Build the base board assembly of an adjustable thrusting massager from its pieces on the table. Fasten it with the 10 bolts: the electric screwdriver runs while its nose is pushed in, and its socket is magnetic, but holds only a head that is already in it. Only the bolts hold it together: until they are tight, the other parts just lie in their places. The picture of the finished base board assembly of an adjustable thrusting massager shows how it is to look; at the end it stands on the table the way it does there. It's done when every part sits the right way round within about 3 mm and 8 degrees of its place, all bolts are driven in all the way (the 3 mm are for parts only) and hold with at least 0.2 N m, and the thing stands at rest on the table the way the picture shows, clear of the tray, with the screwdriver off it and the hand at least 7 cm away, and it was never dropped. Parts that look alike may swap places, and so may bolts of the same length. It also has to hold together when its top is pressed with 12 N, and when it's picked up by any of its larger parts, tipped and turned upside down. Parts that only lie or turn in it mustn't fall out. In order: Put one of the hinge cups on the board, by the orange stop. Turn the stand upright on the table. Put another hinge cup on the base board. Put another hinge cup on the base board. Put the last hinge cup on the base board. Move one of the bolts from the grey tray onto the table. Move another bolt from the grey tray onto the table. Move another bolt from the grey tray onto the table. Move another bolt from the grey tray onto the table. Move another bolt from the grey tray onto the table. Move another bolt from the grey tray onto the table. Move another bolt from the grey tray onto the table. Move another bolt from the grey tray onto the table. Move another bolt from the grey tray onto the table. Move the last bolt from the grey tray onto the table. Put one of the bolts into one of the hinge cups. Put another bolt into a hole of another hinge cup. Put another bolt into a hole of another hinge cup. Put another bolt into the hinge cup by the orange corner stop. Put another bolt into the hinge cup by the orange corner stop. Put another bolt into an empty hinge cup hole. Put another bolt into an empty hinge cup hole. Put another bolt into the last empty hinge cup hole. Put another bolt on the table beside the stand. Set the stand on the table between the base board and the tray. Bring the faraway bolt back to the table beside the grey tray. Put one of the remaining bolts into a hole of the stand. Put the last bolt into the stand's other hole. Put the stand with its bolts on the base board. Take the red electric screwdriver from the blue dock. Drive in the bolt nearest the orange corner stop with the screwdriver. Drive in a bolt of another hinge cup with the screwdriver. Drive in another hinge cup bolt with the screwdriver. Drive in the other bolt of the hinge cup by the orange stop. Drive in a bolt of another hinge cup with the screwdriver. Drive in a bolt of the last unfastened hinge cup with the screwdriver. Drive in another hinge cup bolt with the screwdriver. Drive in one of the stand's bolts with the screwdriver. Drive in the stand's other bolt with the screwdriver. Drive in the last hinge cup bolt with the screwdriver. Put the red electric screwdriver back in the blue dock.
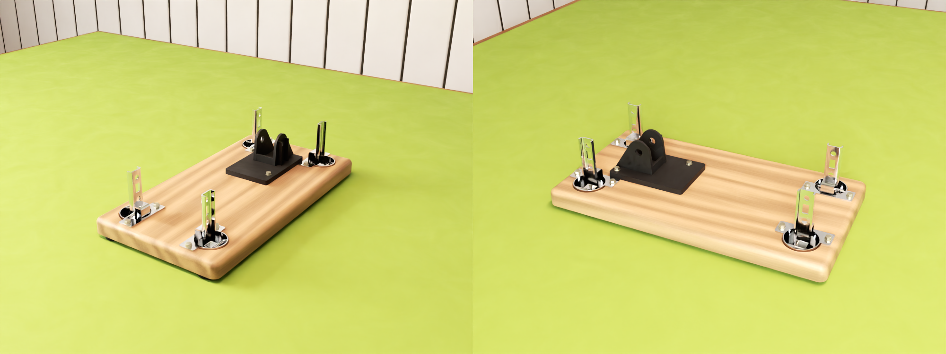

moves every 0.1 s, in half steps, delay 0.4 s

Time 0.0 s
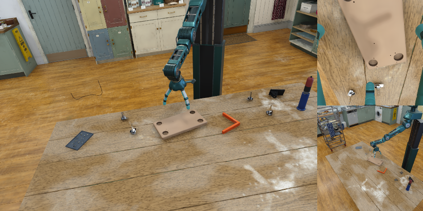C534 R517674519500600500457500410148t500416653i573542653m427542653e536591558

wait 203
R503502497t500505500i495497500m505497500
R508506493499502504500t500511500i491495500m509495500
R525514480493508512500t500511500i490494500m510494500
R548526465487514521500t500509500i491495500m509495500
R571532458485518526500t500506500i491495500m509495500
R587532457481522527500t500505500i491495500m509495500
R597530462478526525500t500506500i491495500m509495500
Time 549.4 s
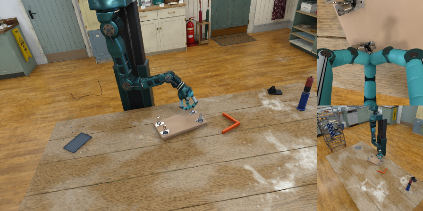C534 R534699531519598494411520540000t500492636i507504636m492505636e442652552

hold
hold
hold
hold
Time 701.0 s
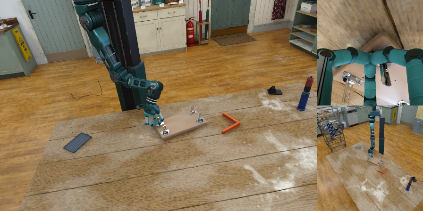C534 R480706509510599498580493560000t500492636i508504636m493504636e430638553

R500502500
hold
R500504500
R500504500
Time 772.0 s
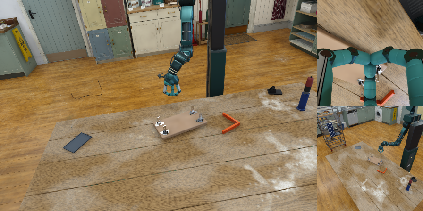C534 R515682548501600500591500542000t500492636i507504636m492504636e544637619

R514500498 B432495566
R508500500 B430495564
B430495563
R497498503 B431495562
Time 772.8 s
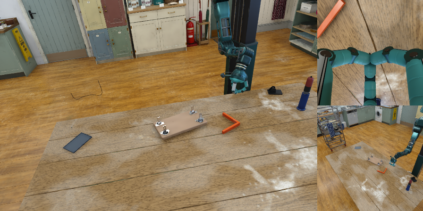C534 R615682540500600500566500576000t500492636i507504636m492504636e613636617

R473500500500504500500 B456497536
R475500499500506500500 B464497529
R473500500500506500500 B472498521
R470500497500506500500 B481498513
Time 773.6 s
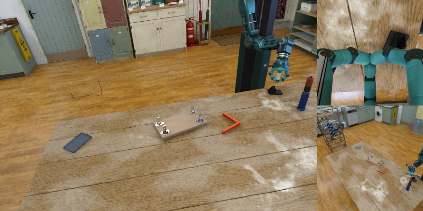C534 R679682561500600500547500588000t500492636i507504636m492504636e660637635

hold
hold
hold
R500500500
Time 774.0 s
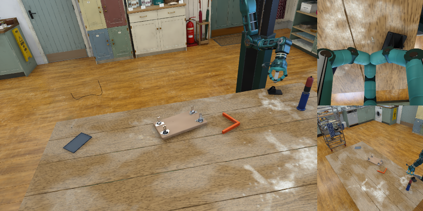C534 R676682562500600500551500586000t500492636i507504636m492504636e661638637

hold
hold
hold
hold
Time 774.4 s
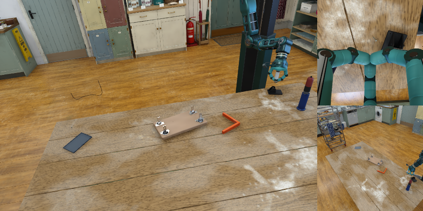C534 R677682562500600499550500586000t500492636i507504636m492504636e661638637

R498500501
R500500500
R500500500
hold
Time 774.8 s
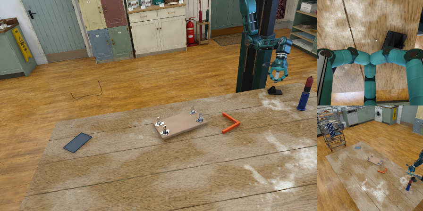C534 R677682562500600500550500587000t500492636i507504636m492504636e661638637

hold
hold
hold
hold
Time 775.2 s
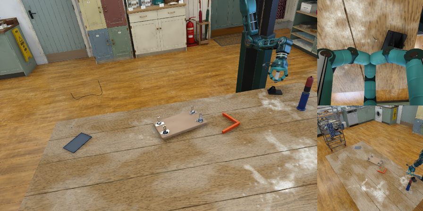C534 R677682562500600500550500587000t500492636i507504636m492504636e661638637

hold
R500498500
R501494502
R506498506501498502500
R515510516505496503500
R527524527507492504500
R539538538510488505500
R543548545512488505500
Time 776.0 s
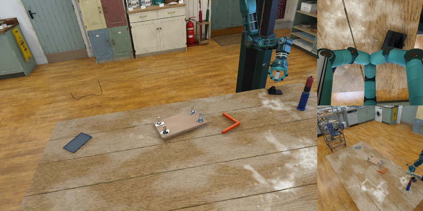C534 R677681562500600499550500587000t500492636i507504636m492504636e661638637

R544550547512488505500
R544550547512486507500
R542548544512486505500
R538544536511488503500
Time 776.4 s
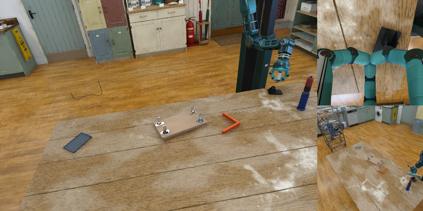C534 R683686568497600504545497589000t500492636i507504636m492504636e663638639

R532536530509492503500
R523530520507494502500
R514530510
R505528503
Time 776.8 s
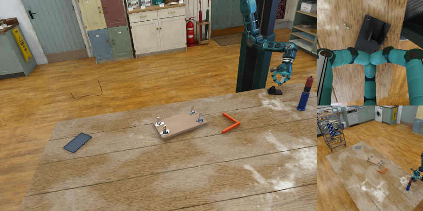C534 R692697578491599513536491593000t500492636i507504636m492504636e666638641

R500522500
R500514500
R500506500
R500502500
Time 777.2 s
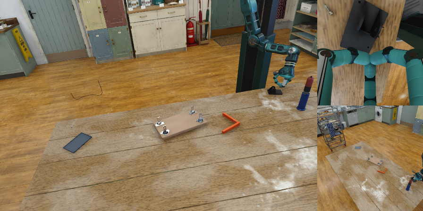C534 R698705583489598518532487594000t500492636i507504636m492504636e669637640

hold
hold
hold
hold
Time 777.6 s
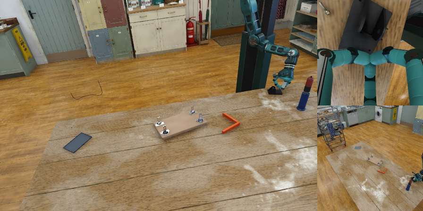C534 R698708583489598518532487594000t500492636i507504636m492504636e669637640

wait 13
R498502499
R496502499
R494504500
R494506500
R496506501
R500504500
R502504501
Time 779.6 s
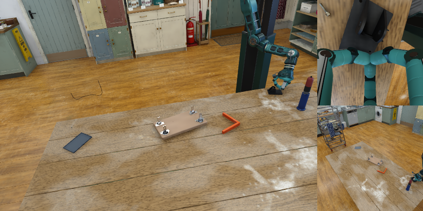C534 R697708583489598518532487594000t500492636i507504636m492504636e669637640

hold
hold
R500502500
hold
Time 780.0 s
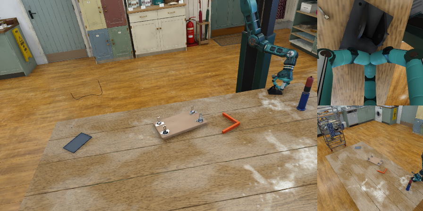C534 R696710583489598518532487594000t500492636i507504636m492504636e668637640

R500502500
R500502500
R500502500
hold
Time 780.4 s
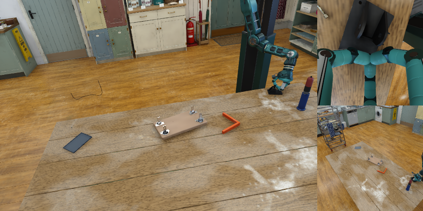C534 R697710583489598518532487594000t500492636i507504636m492504636e669637640

hold
hold
hold
hold
hold
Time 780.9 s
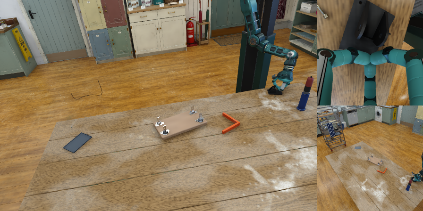C534 R697711583489598518532487594000t500492636i507504636m492504636e669637640

R500500500498500499500
R499500502492500494500
R499500504487500491500
R499500504484500490500
R497500503484500490500
R497500503484500490500
R499500502487500491500
R501502502493500496500
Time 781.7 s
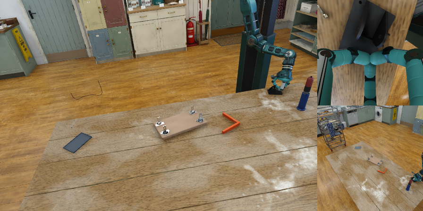C534 R697711583493599512531491594000t500492636i507504636m492504636e666639643

hold
hold
R500502500
hold
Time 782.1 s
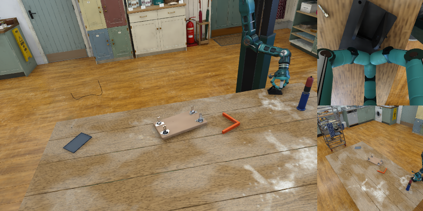C534 R697711583500600501531499595000t500492636i507504636m492504636e661641650

R500502500
Rt500499500i500500499m500500499
Rt500497500i502501500m498501500
R500498500i503502501
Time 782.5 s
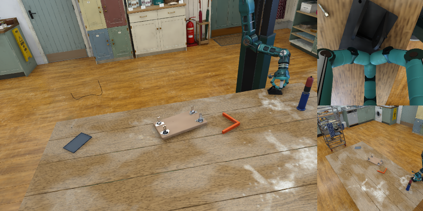C534 R697711583500600500531500595000t500492636i507504636m492504636e661641650

Rt500497500m498501501
hold
Rt500497500i502501500m497502500
Ri502501500
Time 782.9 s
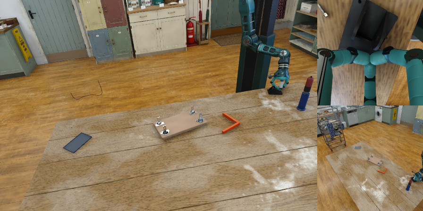C534 R697711583500600500531500595002t500491636i508504636m492505636e661641650

R500498500502500501500t500497500i503502500m496502500
R500496500508500506500
R501496498516500510500t500498500
R501496496518500511500
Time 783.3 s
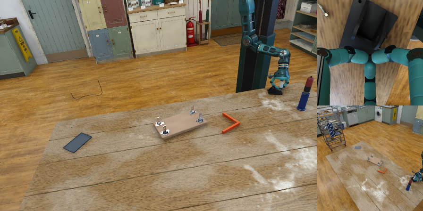C534 R697711583500600500531500595009t500487636i511506637m489506636e661641650

R501494498513500509500
R500492500502500501500
R499490502493500496500
R497490503488500493500
